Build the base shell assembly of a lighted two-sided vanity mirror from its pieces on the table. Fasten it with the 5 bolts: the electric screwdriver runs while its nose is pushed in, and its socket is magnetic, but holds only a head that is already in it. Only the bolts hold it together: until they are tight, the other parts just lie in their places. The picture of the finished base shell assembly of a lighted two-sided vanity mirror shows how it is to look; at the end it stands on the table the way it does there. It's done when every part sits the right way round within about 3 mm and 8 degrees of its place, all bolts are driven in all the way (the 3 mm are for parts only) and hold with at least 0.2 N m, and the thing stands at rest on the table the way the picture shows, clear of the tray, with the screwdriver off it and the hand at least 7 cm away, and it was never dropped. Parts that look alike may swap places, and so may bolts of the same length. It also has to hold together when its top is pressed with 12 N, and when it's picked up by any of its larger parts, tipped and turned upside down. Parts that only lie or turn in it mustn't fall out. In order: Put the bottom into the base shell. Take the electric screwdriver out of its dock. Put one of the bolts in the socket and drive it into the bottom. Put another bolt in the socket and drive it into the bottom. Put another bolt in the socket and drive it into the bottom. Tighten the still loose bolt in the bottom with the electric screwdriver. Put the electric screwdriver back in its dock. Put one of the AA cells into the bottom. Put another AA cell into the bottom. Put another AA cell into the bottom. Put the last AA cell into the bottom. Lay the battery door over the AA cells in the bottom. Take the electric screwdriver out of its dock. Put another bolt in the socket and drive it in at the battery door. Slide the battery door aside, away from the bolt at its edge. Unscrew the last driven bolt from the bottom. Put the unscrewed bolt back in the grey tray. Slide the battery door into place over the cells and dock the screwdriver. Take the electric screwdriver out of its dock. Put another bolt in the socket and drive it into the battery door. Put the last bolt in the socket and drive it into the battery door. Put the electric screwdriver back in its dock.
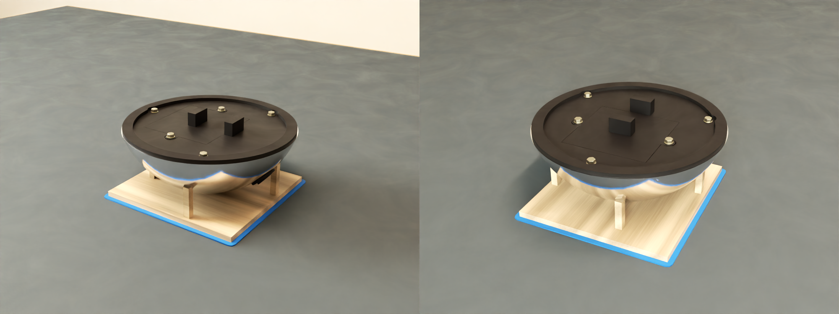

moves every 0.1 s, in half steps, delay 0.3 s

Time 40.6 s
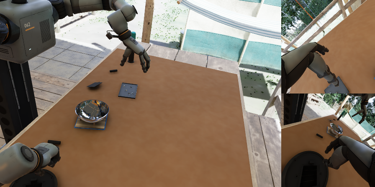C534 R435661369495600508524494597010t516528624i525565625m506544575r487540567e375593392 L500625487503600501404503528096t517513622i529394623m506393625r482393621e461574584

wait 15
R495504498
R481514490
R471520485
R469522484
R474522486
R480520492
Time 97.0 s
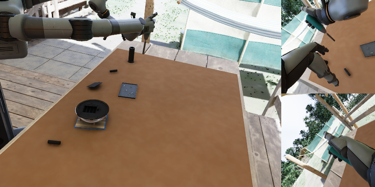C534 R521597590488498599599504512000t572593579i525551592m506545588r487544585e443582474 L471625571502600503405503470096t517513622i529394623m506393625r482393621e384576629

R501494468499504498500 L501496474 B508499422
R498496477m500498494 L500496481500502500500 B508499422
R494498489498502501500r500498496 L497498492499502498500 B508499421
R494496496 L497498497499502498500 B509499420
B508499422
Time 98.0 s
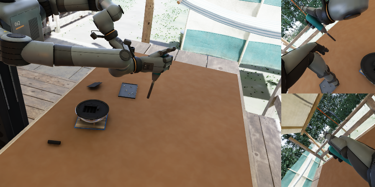C534 R533597458551498586586504449000t572593578i525550591m506544587r487542584e399583411 L483625474503600501407503536096t517513622i529394623m506393625r482393621e449575570

R515498537498494501500 L510500528500494500500 B505499452
R516494539498494501500 L513500529500494500500 B504499459
R520496544498494501500 L514500533500494500500 B503499469
R524498551498494501500 L518498538500492500500 B501499478
R527496552498492501500 L519498540500492500500 B501499487
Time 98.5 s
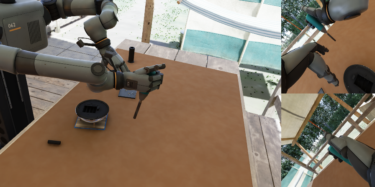C534 R524597426564498577577504436000t573593578i525549591m506543587r487541583e387582404 L476625451503600500413503550096t517513622i529394623m506393625r482393621e459575554

R527498552498492501500 L519498540500492500500
R524496544498494501500 L517498534500492500500
R516500533501496502500 L513498525
R507496519 L505498515500498500500
hold
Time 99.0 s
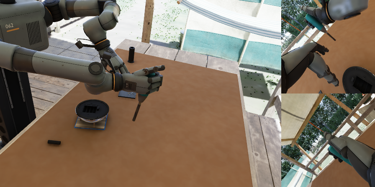C534 R525597427564498577577503436000t573593578i525549591m506543587r487541583e389581409 L478625451503600500413503549096t517513622i529394623m506393625r482393621e462574555

R498496501498500501500 L498500501
R498498501
L501500502
R499498504
L499498503
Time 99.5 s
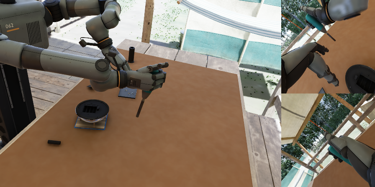C534 R527597431563498578578504437000t573593578i525549591m506543587r487541583e390581411 L479625454503600500412503548096t517513622i529394623m506393625r482393621e462574557

R497498499 L498498501 B500500500
hold
hold
R499496503
hold
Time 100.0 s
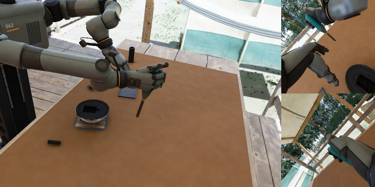C534 R527597431563498578578504437000t573593578i525549591m506543587r487541583e390581411 L479625454503600500412502548096t517513622i529394623m506393625r482393621e462574557

hold
R498498501
hold
hold
hold
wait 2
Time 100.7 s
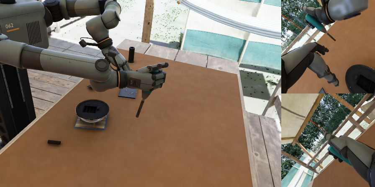C534 R527597431563498578578504437000t573593578i525549591m506543587r487541583e390580411 L479625454503600500412502548096t517513622i529394623m506393625r482393621e462574556

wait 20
Lm500505500r500501500
Lm500529496r502518501
Lm500553478r504547491
Li500501500m500553461r505562462
Lm500532457r503545447
Lm500511472r501519458
Lm500501489
Lm500501496r500500494
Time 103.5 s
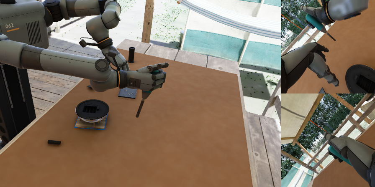C534 R527597431563498578578504437000t573593578i525549591m506543587r487541583e390581411 L479625454503600500412502548076t517513622i529394624m506445604r486441610e462574556

hold
hold
hold
hold
hold
hold
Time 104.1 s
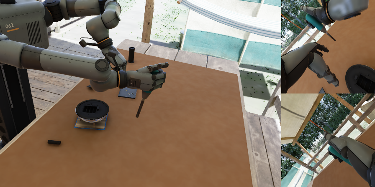C534 R527597431563498578578504437000t573593578i525549591m506543587r487541583e390581411 L479625454503600500412502548071t517513622i529395624m506456575r487460567e462574556

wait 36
Lt500499500i500503501
R492488501 L503496509504498499500t500495501i499509501
R481474500 L508492523509498495500t500493502i499510501
R470466500492496494500 L513496538513496493500t500489502i499512500
R461470503485490488500 L519508553514496493500t500488501i499513492
R449476506482488485500m500498494 L526522567516496492500i499513487
R438478510478486480500 L533532580519494493500i499511486
R428482517477484476500i500498494 L534536583517494494500t500497495i499510491
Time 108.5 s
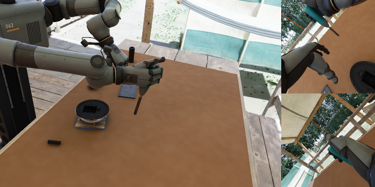C534 R522592431561499579579499439000t573593578i525549591m506543587r487541583e387579408 L481624460506600507411502546055t517505624i528409624m506456575r487460567e462573558

R417486523478484474500 L535538587516494492500t500493490i499511496
R410492532482484473500r500498496 L535540587516494492500t500489484i499510499
R406498540484486472500i500498494 L535544585516496492500t500490487i499512500
R407504544488488472500 L534546583516496492500t500490492i499510500
R407510548490490472500 L536546583517494494500t500490498i500505500
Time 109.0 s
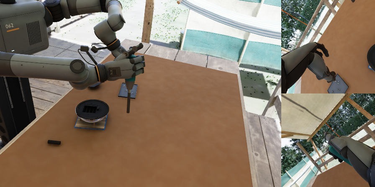C534 R503587435552502586583472451000t573593578i525549591m506543586r487541583e373583397 L491634482512597523409502542032t517491618i526429609m506456575r487460567e461573570

R408512552494494472500i500498494m500499494r500499496 L535546581515494495500t500488500i500503500
R408514556497496473500 L534550583514496493500t500490500
R410516558499498475500 L532550584514496493500t500491500
R411520561501500474500i500498494m500499494r500499496 L531548582514496493500t500501499i500504499
R415522564503502473500 L533550580516496492500t501495497i499510495m500500497r500500498
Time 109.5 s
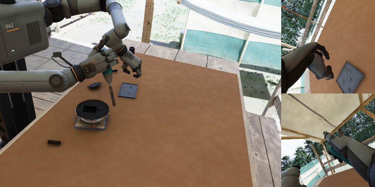C534 R478589447546497589575448460000t573593578i525549590m506542586r487539582e356598391 L501647506516591538407501538010t517474608i525440609m506456575r487460567e458575582

R417524566506506475500r500499496 L531550576516494492500t502488493i499515490r500500497
R422526566508508476500i500498494m500499494r500499496 L529548568514494493500t503483492i499515490m500500497r500500497
R425528565508510476500 L524544561513496493500t499505503i501491505m500500499r500500499
R435526561509512478500m500499494r500499496 L520538550511498494500t499503504m500500503r500500503
R445524554510514480500i500498494 L517536541511498494500
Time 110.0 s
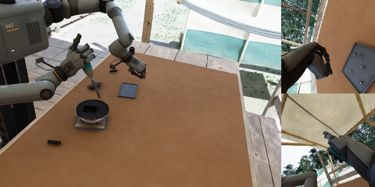C534 R454595463548484586559434455000t573593578i525548590m506541585r487539581e342619394 L509661528520584551406502534000t518464604i524451603m506456572r487460564e455578589

R458520543508514482500m500499494r500499496 L512532528509496495500
R469518532508512487500i500498494 L508526516509496495500
R482514521507510489500r500499496 L503514508
R490510512504508492500i500498494m500499494 L499506503
R494504508501504496500r500499496
